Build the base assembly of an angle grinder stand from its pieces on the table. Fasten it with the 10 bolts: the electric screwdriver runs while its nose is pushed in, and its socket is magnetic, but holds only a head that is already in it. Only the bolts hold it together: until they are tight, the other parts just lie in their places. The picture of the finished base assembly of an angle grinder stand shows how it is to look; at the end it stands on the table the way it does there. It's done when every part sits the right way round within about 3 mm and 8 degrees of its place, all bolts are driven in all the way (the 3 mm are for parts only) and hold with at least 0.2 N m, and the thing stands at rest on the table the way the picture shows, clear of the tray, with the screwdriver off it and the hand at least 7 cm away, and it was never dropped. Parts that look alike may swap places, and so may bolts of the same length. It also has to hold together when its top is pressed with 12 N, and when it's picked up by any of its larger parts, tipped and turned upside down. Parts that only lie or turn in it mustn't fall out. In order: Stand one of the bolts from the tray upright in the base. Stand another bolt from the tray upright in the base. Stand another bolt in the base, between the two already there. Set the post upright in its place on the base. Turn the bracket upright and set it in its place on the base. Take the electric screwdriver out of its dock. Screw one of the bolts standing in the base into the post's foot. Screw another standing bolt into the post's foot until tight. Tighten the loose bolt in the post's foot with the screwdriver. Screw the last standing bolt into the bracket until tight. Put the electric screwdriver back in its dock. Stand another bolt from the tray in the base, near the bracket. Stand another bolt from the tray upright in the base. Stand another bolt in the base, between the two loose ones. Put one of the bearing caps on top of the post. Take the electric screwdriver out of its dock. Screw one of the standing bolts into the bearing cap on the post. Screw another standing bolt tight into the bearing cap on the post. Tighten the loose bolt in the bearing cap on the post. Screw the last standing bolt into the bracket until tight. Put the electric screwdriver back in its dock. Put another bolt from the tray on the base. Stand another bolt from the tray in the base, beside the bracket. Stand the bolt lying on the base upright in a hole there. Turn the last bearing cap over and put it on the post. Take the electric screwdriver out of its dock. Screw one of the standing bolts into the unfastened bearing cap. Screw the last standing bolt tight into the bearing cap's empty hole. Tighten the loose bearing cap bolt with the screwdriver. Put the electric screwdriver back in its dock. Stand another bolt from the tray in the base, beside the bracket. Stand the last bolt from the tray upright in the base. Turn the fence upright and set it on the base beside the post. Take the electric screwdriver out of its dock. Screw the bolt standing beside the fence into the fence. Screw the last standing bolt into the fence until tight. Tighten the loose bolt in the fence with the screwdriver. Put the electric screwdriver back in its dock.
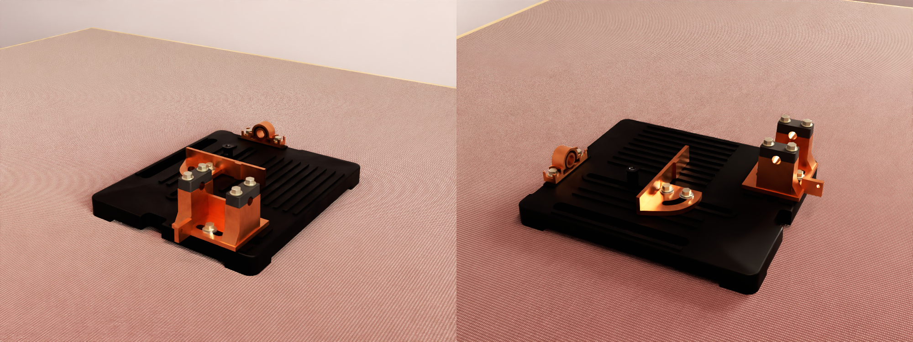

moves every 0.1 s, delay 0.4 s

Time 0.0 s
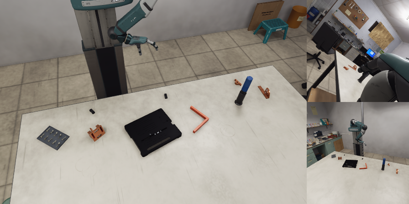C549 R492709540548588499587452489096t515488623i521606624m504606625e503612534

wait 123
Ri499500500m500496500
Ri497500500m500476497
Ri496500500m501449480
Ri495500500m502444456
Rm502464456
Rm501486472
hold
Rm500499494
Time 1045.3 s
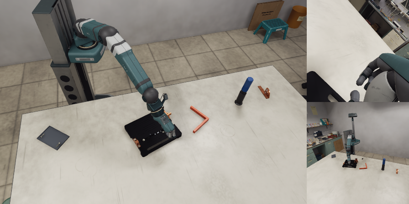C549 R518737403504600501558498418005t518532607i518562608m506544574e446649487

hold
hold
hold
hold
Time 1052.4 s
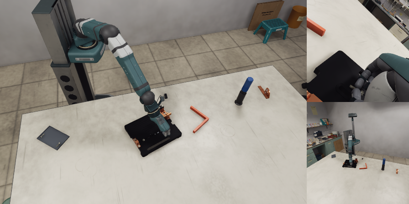C549 R514754415507600505555500417000t518537606i519553607m506544574e447648488

Rt501505498
Ri501495498m500500498
Rt500506497i501494497m500500498
hold
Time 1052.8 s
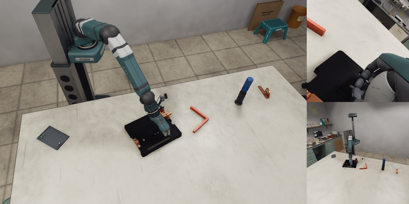C549 R514754416507600505555500417000t518537606i519552607m506544570e447648488

Rt500507497i501493496m500501498
Rt501508497m500501498
Rt501508496i502492495
Rt501509496m500500498
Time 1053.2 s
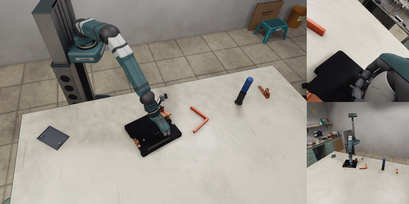C549 R515754415507600505555500417000t518538606i519552607m506544567e447648489

Rt501509495i502491494
Rm500500498
hold
hold
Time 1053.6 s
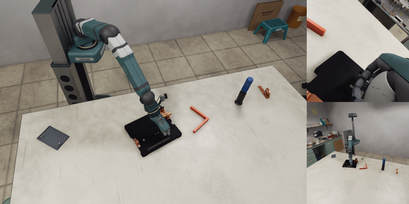C549 R514754416507600505555500417000t518538606i519552608m506545565e447648489

hold
hold
hold
hold
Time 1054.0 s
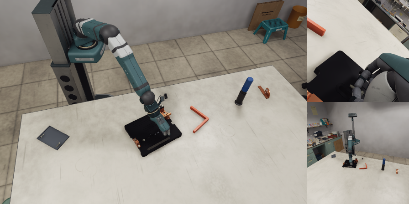C549 R514754415507600505555500417000t518538606i519552607m506545563e447648488

R499501500
R499498500
R500493500
R500488500
R500487500
R500489500
R500494500
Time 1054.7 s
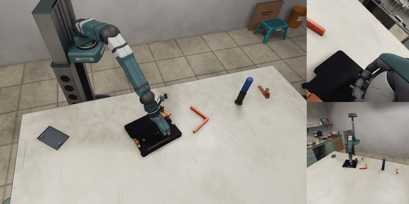C549 R514754415507600505555500417000t518538606i519552607m506545563e447647489

R501497500
hold
hold
hold
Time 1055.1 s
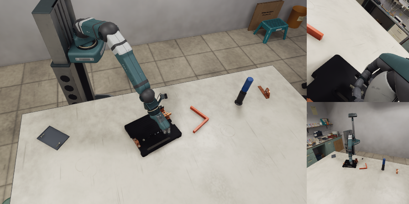C549 R514749415507600505555500417000t518538606i519552607m506545563e446645489

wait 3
R499499500
R499494500
R500489500
R501482500
R500480500
